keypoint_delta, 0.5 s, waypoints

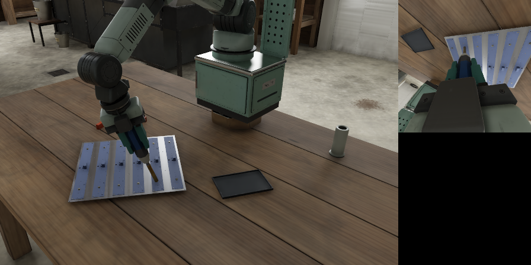R -156 462 772, 27 95 16, -95 29 -14, 31. Camera 609, 0 48 88, 100 0 0

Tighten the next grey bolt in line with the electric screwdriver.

R520492514453517484511495492
